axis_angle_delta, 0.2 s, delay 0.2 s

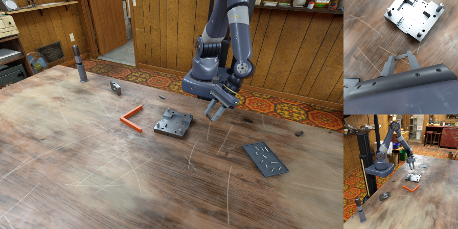R 428 138 819, 35 -38 -86, -58 -80 11, 38. Base. Camera 1108 249 1318, -74 -32 -60, -41 91 2

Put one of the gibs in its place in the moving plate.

position: 1.0 -3.1 1.1; rotation: 0.24 0.92 0.31 13.4; gripper: 2.8
